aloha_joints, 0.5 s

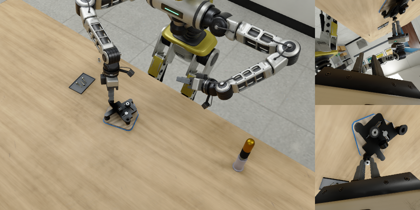R joints 93 21 -103 90 -98 68 -68, 506 -37 87, 24 9 -97, 61 76 22, 15. L joints 20 96 -40 124 -18 54 -140, 300 198 183, 1 -94 -35, 77 -22 61, 23. Torso joints 340. Base. Camera 1108 648 1228, -49 -34 -80, -60 80 2
[0.349, 1.668, -0.701, 2.158, -0.312, 0.942, -2.446, 0.21, 1.631, 0.367, -1.801, 1.577, -1.713, 1.196, -1.192, 0.14, 0.340, 0.000, 0.000, 0.000]

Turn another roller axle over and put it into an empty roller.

[0.349, 1.668, -0.701, 2.158, -0.312, 0.942, -2.446, 0.21, 1.603, 0.246, -1.774, 1.311, -1.521, 1.351, -1.386, 0.08, 0.340, 0.000, 0.000, 0.000]
